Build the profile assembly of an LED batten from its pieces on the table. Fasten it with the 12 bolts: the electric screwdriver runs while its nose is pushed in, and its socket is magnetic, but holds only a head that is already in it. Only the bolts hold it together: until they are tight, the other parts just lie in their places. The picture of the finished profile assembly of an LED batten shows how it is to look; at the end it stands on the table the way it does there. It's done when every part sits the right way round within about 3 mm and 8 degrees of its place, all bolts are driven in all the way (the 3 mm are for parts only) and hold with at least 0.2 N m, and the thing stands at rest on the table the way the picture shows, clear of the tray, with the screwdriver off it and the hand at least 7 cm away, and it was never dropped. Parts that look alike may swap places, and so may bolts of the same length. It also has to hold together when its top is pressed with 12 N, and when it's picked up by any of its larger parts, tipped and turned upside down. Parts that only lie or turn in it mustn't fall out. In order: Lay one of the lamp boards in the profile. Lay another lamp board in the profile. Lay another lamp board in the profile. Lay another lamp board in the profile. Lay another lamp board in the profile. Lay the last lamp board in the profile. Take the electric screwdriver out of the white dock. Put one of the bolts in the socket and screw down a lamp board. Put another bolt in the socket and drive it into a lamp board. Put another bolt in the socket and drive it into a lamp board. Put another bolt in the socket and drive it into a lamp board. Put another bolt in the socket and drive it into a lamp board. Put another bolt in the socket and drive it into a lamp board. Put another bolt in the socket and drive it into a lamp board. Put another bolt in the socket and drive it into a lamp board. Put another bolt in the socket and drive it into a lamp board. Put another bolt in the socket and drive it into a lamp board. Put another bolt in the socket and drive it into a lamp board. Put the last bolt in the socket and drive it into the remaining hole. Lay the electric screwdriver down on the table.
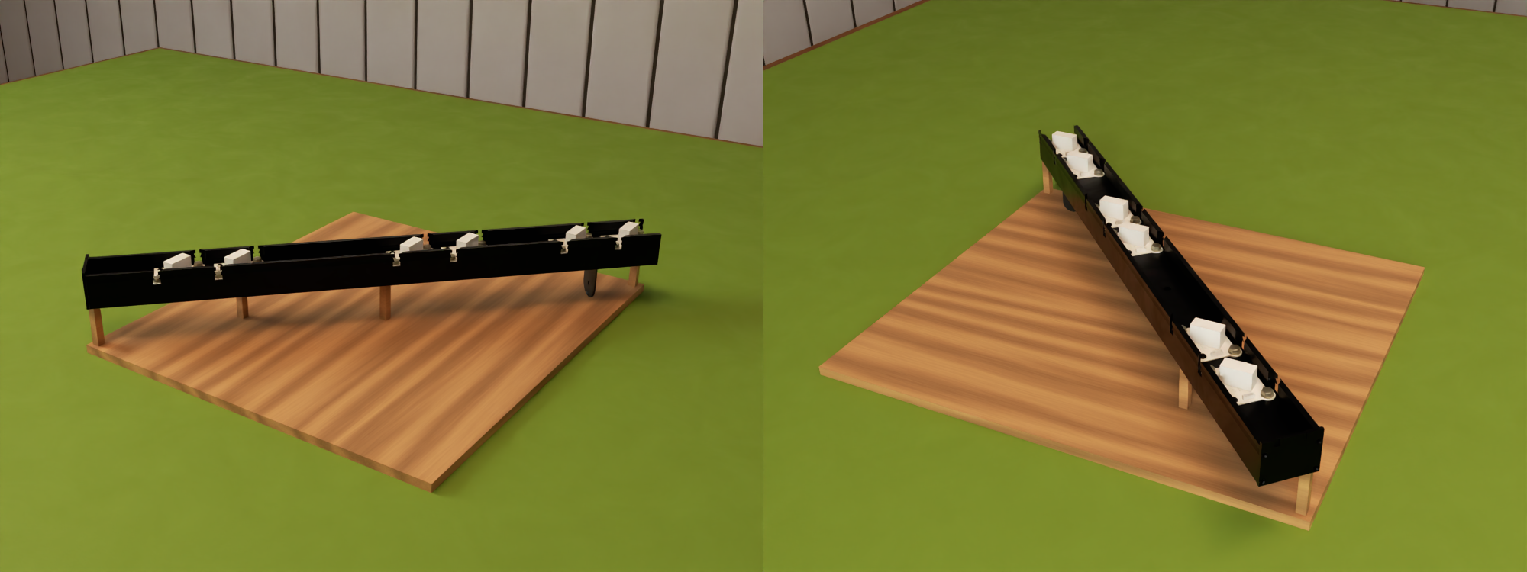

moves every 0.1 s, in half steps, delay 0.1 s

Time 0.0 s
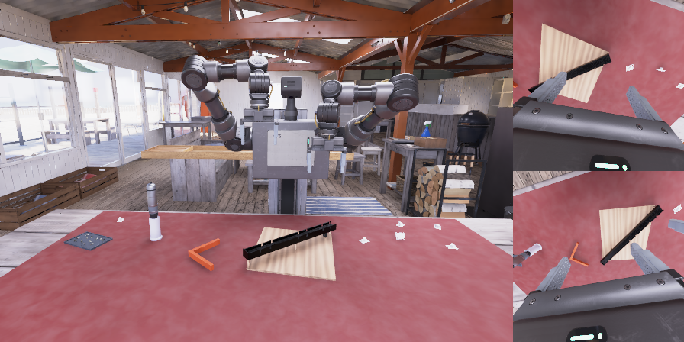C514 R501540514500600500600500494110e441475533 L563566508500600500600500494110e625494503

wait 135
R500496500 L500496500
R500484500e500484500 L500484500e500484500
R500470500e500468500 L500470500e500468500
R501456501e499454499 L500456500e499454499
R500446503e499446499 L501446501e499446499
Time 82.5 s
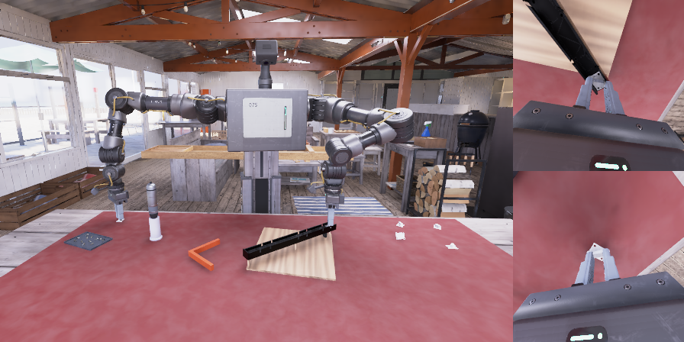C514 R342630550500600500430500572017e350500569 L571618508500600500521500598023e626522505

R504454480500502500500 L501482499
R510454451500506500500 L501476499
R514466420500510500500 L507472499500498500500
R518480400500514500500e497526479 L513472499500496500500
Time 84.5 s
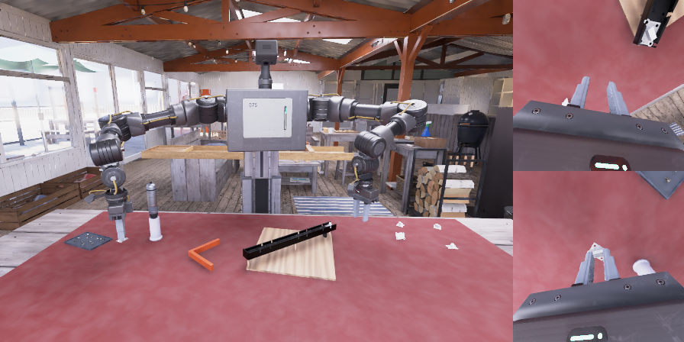C514 R387613469500600500468500595015e364525521 L601612504503600506448497585034e647515524

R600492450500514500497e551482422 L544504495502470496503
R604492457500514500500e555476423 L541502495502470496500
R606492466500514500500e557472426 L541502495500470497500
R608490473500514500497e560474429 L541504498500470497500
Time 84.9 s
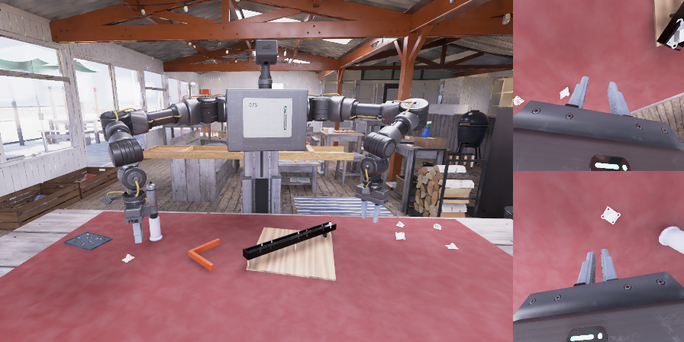C514 R407612460500600500477500597012e374521506 L610612503505600508431498573037e650514527

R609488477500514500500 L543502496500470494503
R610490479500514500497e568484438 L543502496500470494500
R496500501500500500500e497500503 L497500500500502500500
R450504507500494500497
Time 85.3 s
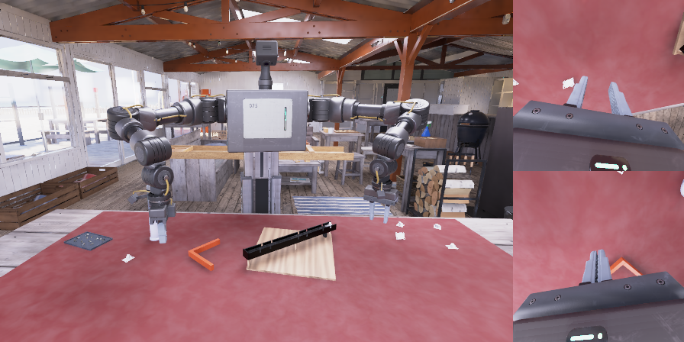C514 R424610456499600500483500599002e384518496 L616613502505600509421499562040e652514530

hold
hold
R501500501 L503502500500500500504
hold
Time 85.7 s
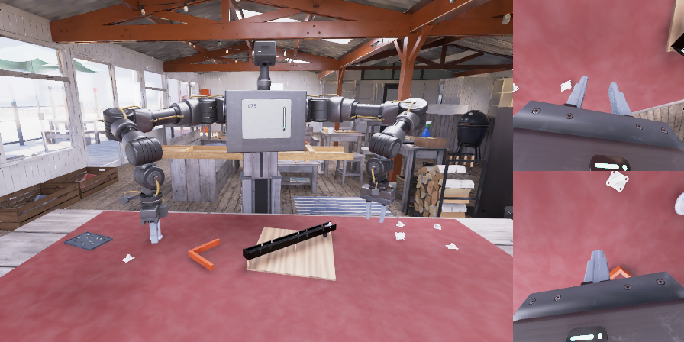C514 R417611458500600500482500598000e380519499 L613613503505600508425499566040e652514529

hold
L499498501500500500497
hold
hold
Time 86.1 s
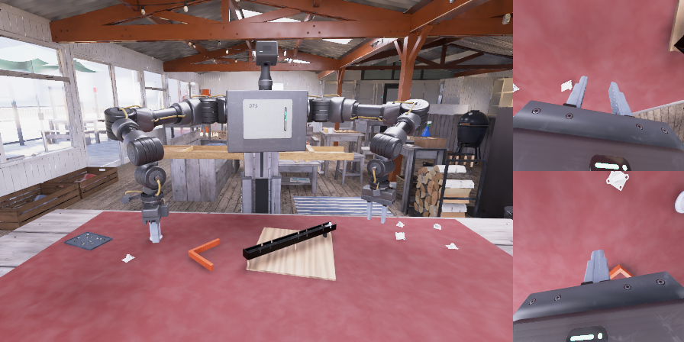C514 R417611458500600500482500598000e380519499 L614613503505600508425499566041e652514529

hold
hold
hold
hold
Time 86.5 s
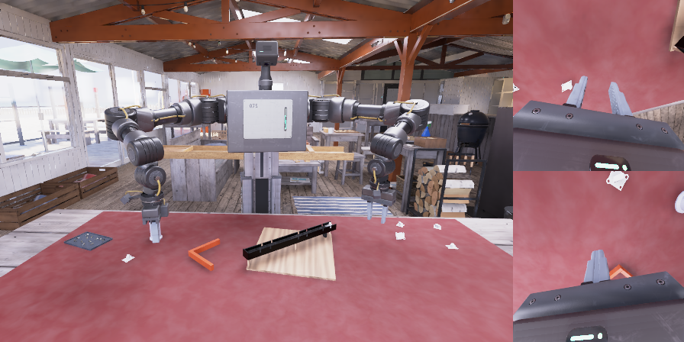C514 R417611458500600500482500598000e380519499 L614613503505600508425498566041e652514530

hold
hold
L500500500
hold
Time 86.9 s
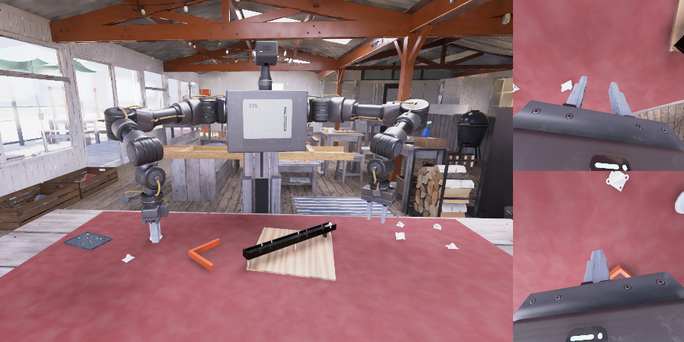C514 R417611458500600500482500598000e380519499 L614613503505600508425498566041e652514529

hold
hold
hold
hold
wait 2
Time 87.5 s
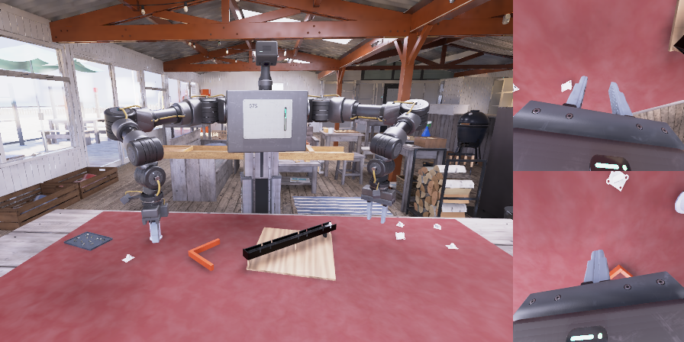C514 R417611458500600500482500598000e380519499 L614613503505600508425498566041e652514529

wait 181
R500500500500500500514
R496504501502502490507
R490508504503502476508
R480514507503506459500
R474516507505508446509
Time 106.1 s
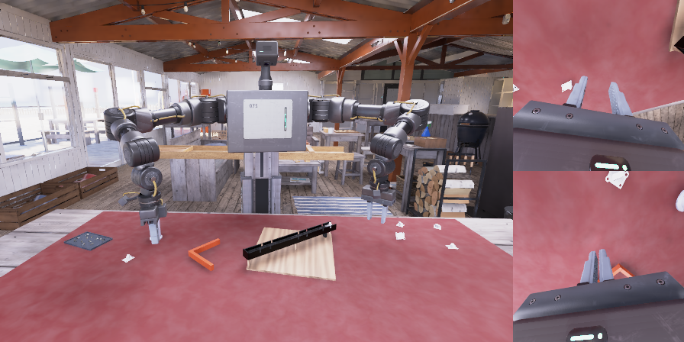C514 R416612458510600501483500599010e375521505 L614613503505600508425498566041e652514529

R470518508507510437500
R470516506508508434507
R469518507508510431500
R469516507506510432504
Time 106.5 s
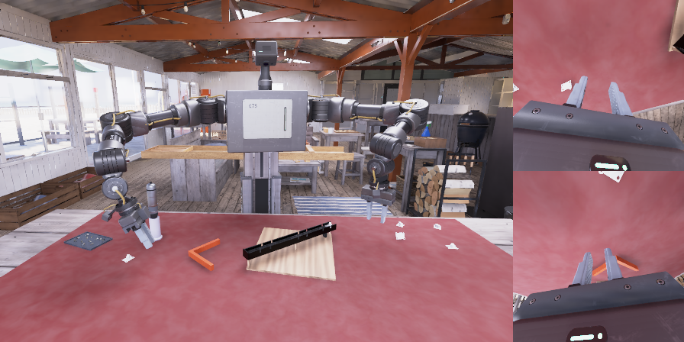C514 R410616460555583505490501600024e370527513 L614613503505600508425498566041e652514529

R470520506506508441500
R476524503505506452500
R487530501503504470500
R494536503501502486500
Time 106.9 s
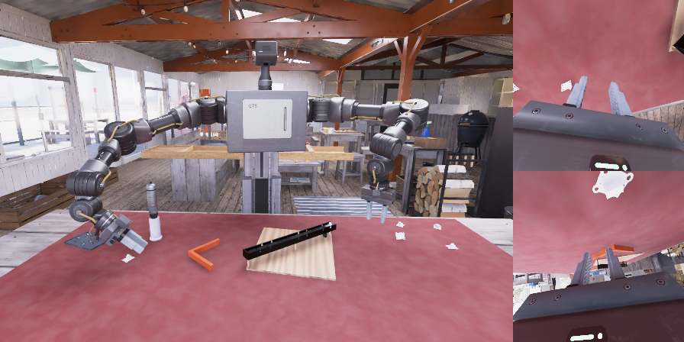C514 R405620461579562504495500600028e378537507 L614613503505600508425499566041e652514529

R499526501
hold
hold
hold
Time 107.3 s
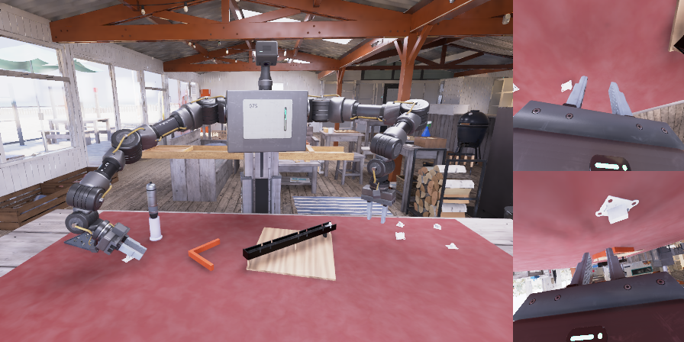C514 R404624461581559504495501600028e380541506 L614613503505600508425498566041e652514529

hold
hold
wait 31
R499500501500500506500
R491500505498498515500
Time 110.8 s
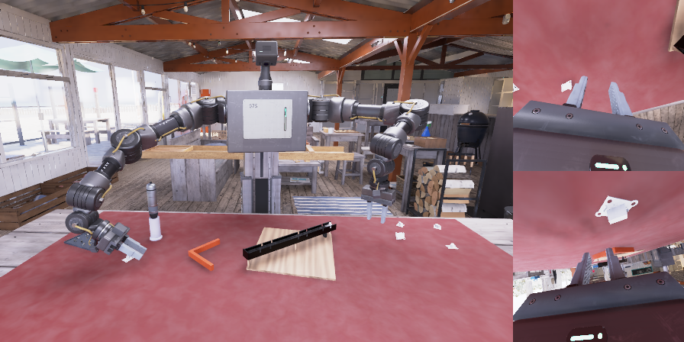C514 R404624461581559504495500600028e380540506 L614613503505600508425498566041e652514529

R484498509496494528500
R475494514492490542500
R470492514492488553500
R464490517491486559500e457440533
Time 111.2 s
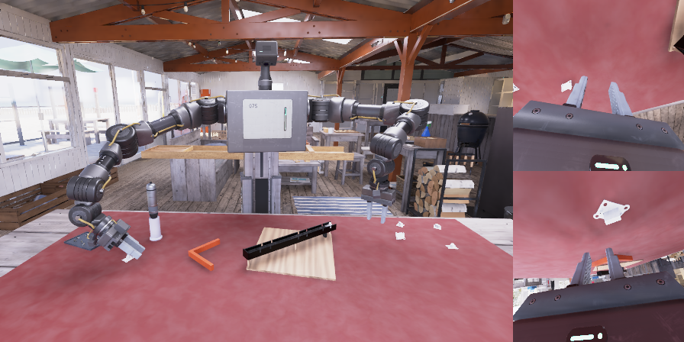C514 R401624463565576505490502600028e371532513 L614613503505600508425498566041e652514529

R462490515490486560500
R462490515490486560500
R465490515492488556500
R467490514492490551500
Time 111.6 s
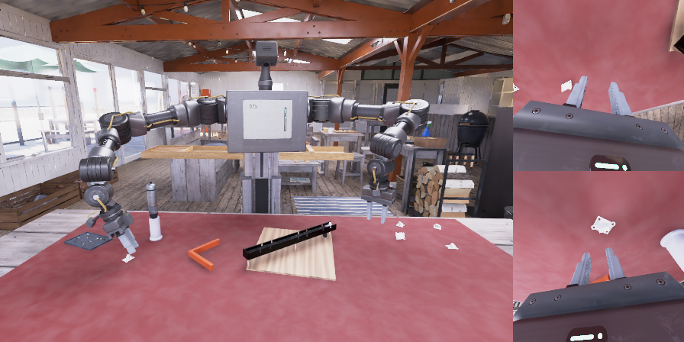C514 R394622466529596504480502598028e366523517 L614613503505600508425498566041e652514529

R471490510492492542500
R478492506494492532500
R487496504498494521500
R494498503
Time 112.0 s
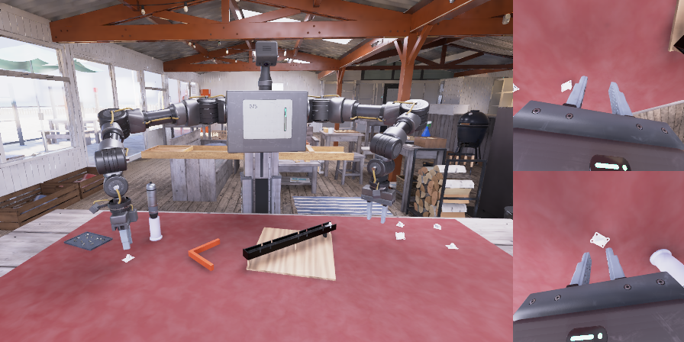C514 R388620468502600500474501597028e366521517 L614613503505600508425498566041e652514529

hold
hold
hold
hold
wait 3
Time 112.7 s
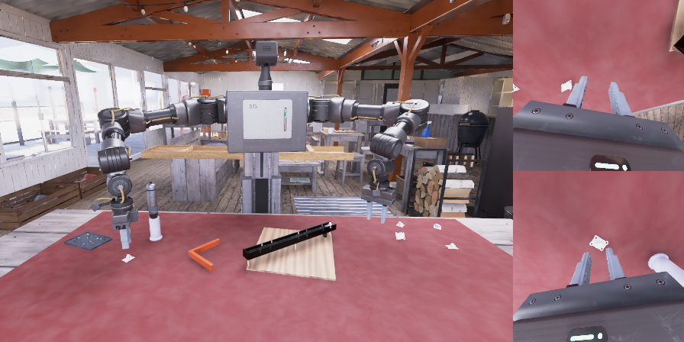C514 R388620468500600500473500596028e366521517 L614613503505600508425498566041e652514529

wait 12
R500504500
R501518501
R501534501501500501500
R501542501
R500540500
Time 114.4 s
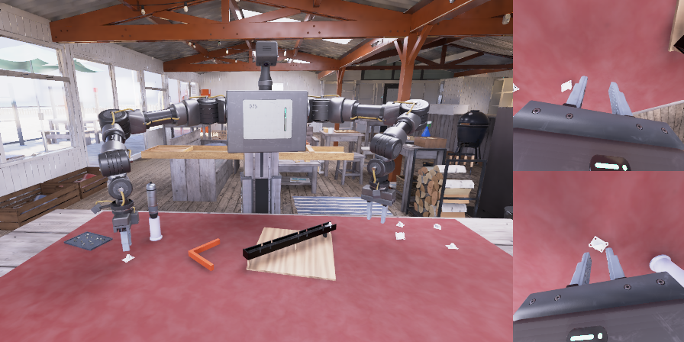C514 R388624468500600500473499596028e367524515 L614613503505600508425498566041e652514529

R500530500
R500520500
R500510500
hold
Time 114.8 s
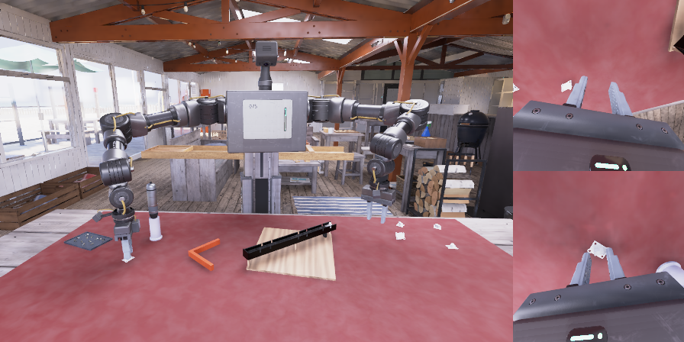C514 R388630468500600501473499596028e368526514 L614613503505600508425498566041e652514529

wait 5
R500500500500500500497
R500500500500500500496
R500500500500500500509
R501500501500500500497
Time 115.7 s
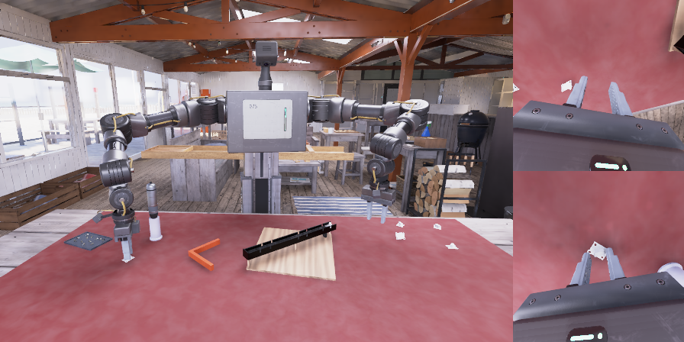C514 R388630468499600500473499596024e368526514 L614613503505600508425498566041e652514529

hold
R500500500500500500497
R500500500500500500497
R500500500500500500497
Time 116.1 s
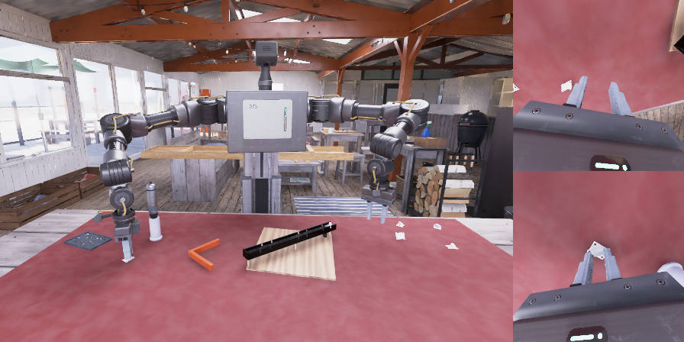C514 R388630468499600500473499596024e368526514 L614613503505600508425498566041e652514529

R500500500500500500497
R500500500500500500497
hold
hold
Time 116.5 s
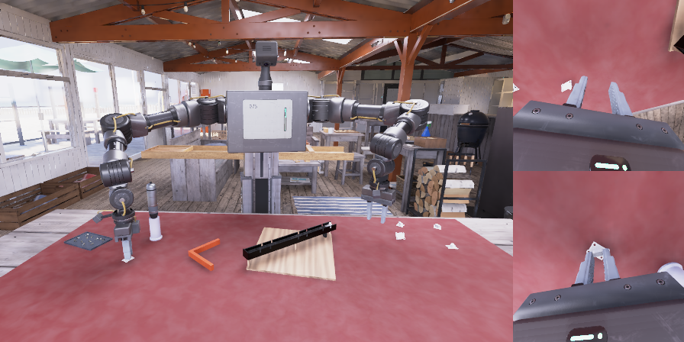C514 R388630468499600500473499596017e368526514 L614613503505600508425498566041e652514529

hold
hold
R500500500500500500496
R499500501500500500509
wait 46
R501490499 L503500500500498500506
R503470500 L506500500500496500500
R517452498499502499500 L510502499500492500500
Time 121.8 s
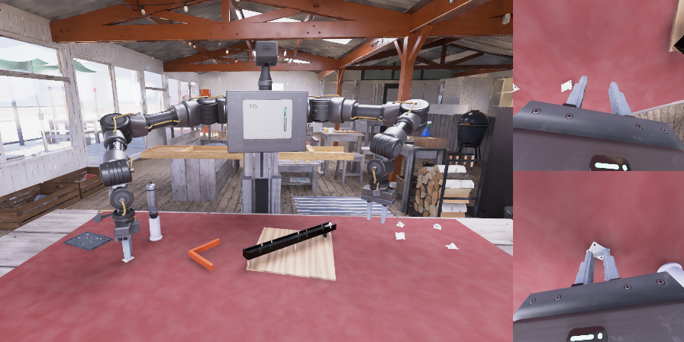C514 R388629468499600501473499596017e368525515 L614613503505600508424498565041e652514530

R547448498500506500500e503476492 L513504499499490499500
R577456498500510500500 L516506499500490497500
R599470496500510500500 L520508498500488497500
R606480495500512500500 L520508498501486499500
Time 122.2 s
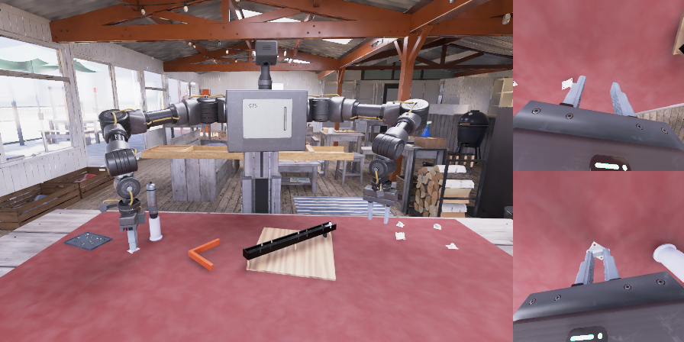C514 R399620468499600500478500598017e370522512 L617614503506599508420499560047e652514531

R611482494501512499500 L523506498500484497500
R609484495501514499500e552500442 L524506500500484497500
R611484494500514500500 L527508500500482497500
R608484494500512500500e567488437 L528510499500480497500
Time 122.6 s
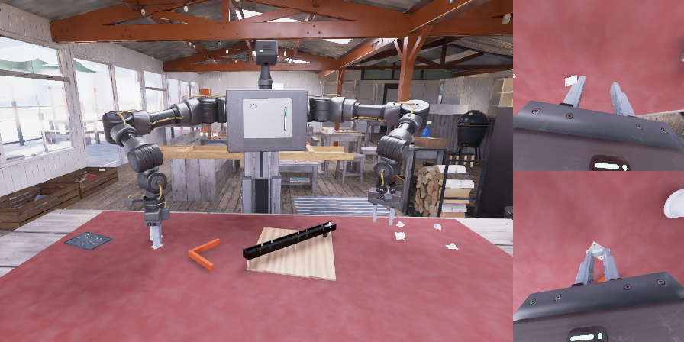C514 R421616467500600500487500599017e380523500 L621615502506599510414500551047e654516533

R611482494500512500500 L531510499500480497500
R612482496501512499500e582474436 L531510499500480497500
R611482497501514499500 L533510497499480496500
R609480495500514500500e591474445 L530510497499480496500
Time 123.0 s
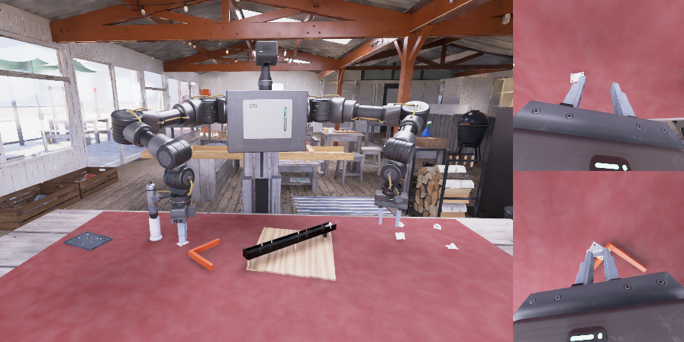C514 R442613466500600500495500600017e395519488 L627617502507599511408502538047e655516535

R608484497500512500500e595476449 L527510497500480497500
R609484495500512500500 L526508498500482497500
R611484497500512500500 L526508498500484497500
R611480497500514500500e602476467 L523506498499484499500
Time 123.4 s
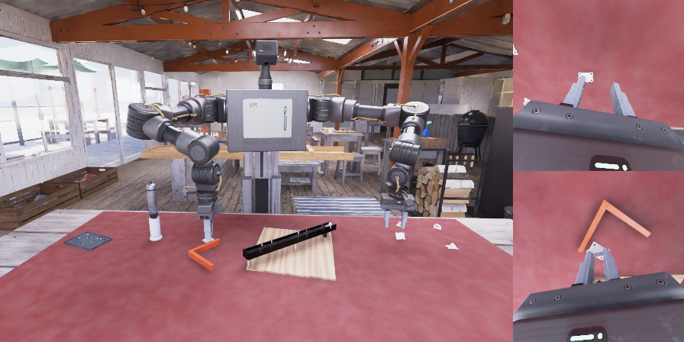C514 R464610465499600500505500600017e414516479 L633619501507599512403504526047e655517536

R611480497500512500500 L519506497499486499500
R609480495500512500500e604478478 L517504498500488497500
R609482495499512499500 L517504498500488497500e497496497
R601488495499512499500e601480492 L516504499500490497500
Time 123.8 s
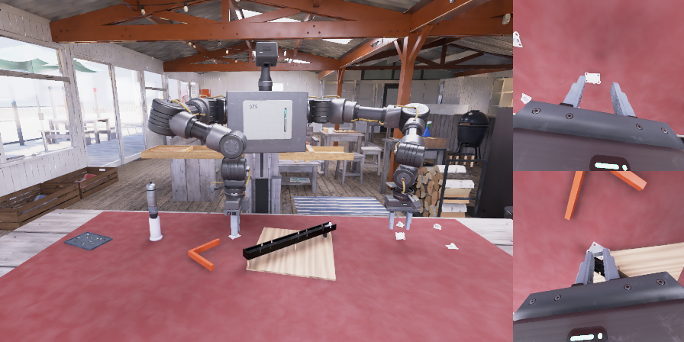C514 R487606464499600500513500599017e435512474 L637621501508599512402506516047e656519537

R591496496500512497500 L511502498499492499500e497490497
R567516499500508500500e571506501 L510506502500494500500
R537530499500504500500 L508504500500494500500e503510506
R511526498 L506498497500494500500
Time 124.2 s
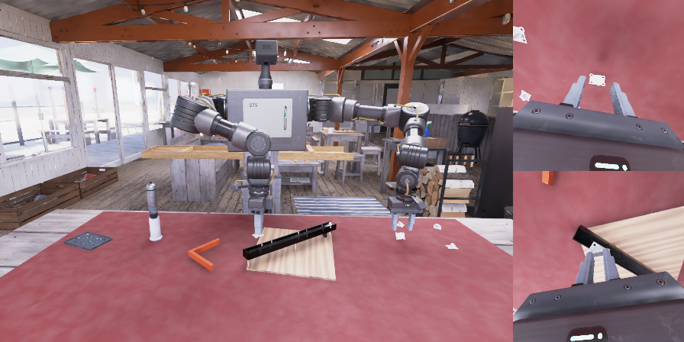C514 R503607463499600500520500598017e450512474 L640622501508599512401506511047e656519537

R500516500 L501498499
hold
hold
hold
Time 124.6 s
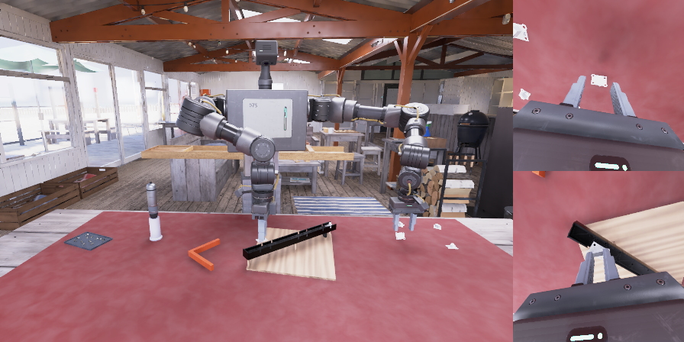C514 R503610463500600500520500598017e451513474 L640621501507599513401506509047e656518537

hold
hold
hold
hold
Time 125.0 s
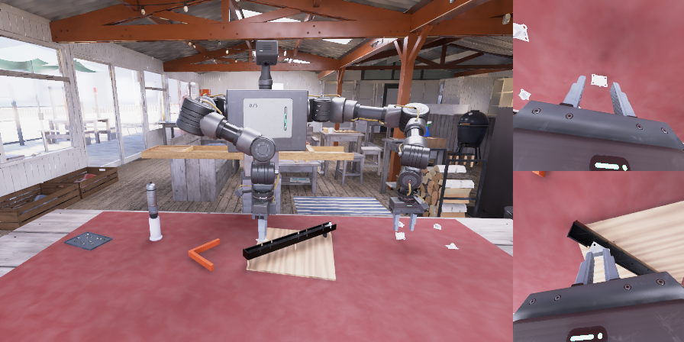C514 R504610463500600500520500598017e451513474 L640621501507599513401506509047e656518537

hold
R500500500
hold
hold
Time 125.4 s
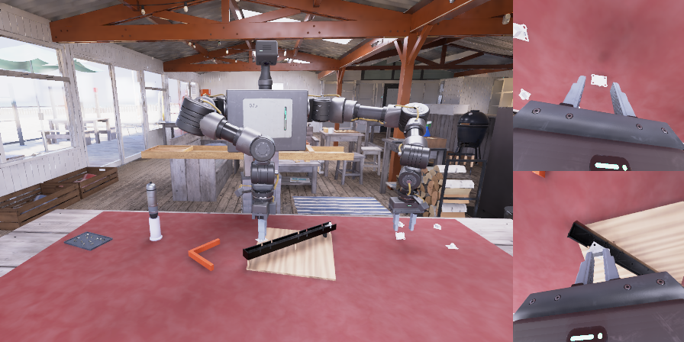C514 R503610463500600500520500598017e451513474 L640621501507599513401506509047e656518537

hold
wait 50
R500504500
R500508500
R499512501
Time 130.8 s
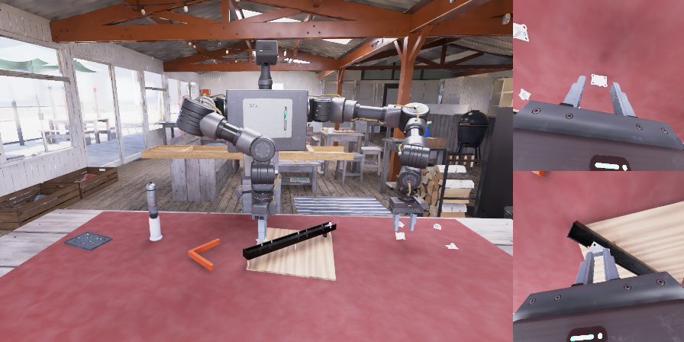C514 R503610463500600500520500598017e451513474 L640621501507599513401506509047e656518537

R499512501
R500510500
R501510499
R500510500
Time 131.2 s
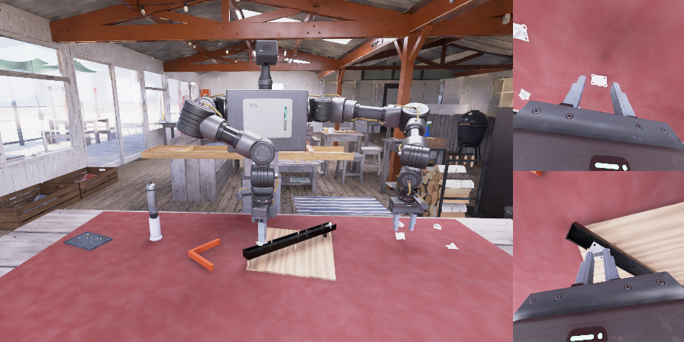C514 R504613463500600500520500598017e451515474 L640621501507599513401506509047e656518537

R500510500
R500508500
R499508501
R499508501
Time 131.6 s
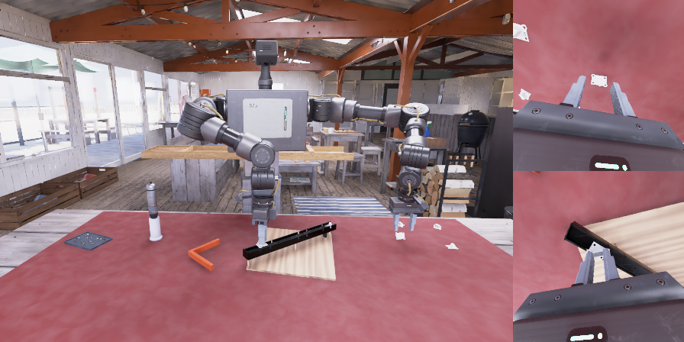C514 R504615463500600500520500598017e451516474 L640621501507599513401506509047e656518537

R499508501
R500506500
R500506500
R500508500
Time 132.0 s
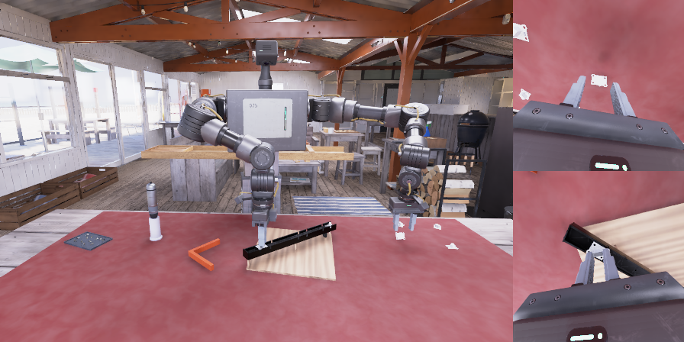C514 R503616463500600500520500598018e452517474 L640621501507599513401506509047e656518537

R500508500
hold
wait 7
R499500501
R497500500
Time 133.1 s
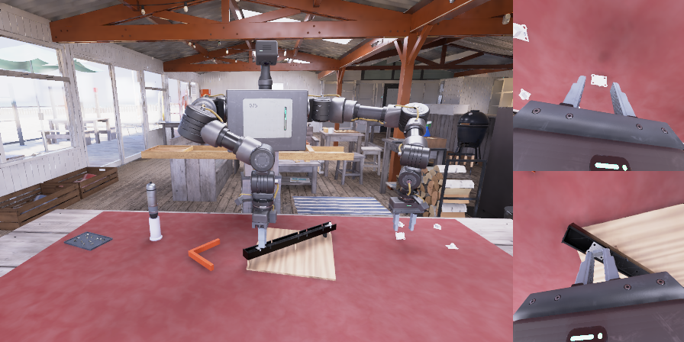C514 R503617463500600500520500598017e452518474 L640621501507599513401506509047e656518537

hold
hold
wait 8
R499502501
hold
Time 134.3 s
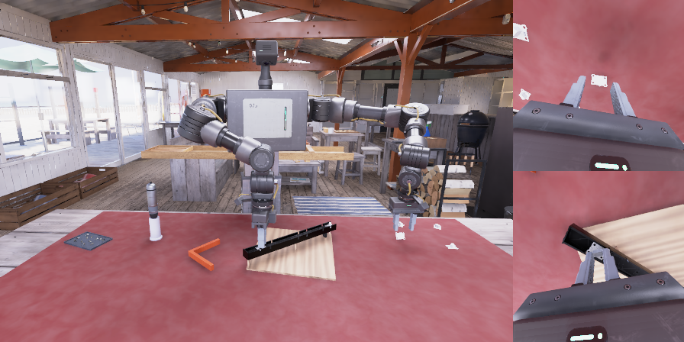C514 R503617463500600500520500598017e451518474 L640621501507599513401506509047e656518537

R500502500
R500502500
R500504500
hold
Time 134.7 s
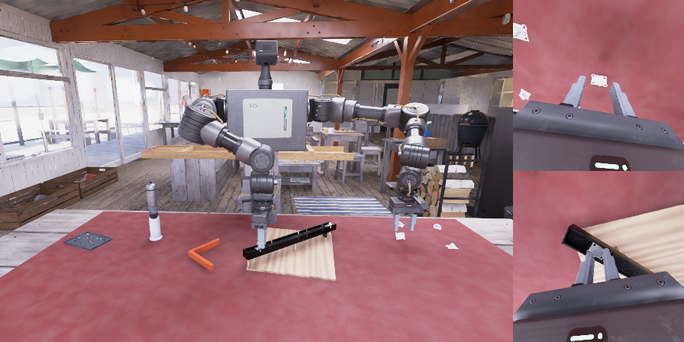C514 R503618463500600500520500598017e451519474 L640621501507599513401506509047e656518537

R500504500
hold
R500500500
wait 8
R500500500500502500514
R500500500500502500506
R500500500500500500500
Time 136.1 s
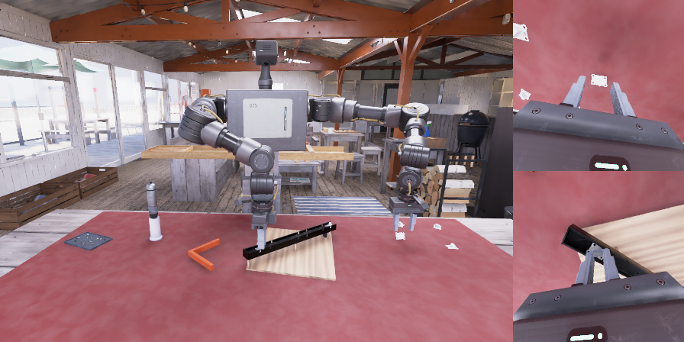C514 R503618463500600500521500598017e452519475 L640621501507599513401506509047e656518537

hold
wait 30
L500502500500498500500
L501516504499492501500
L503530506497488500500
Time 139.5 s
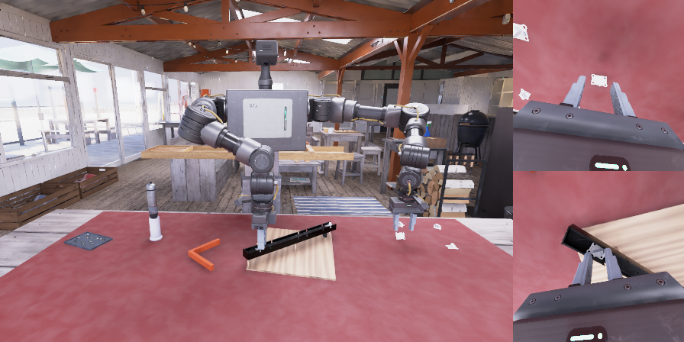C514 R503618463500600500521500598023e452519475 L640622501507599513400506508047e656519537

L504540507497486500500
L503538506497490500500
L503530506500494500500
L500520503
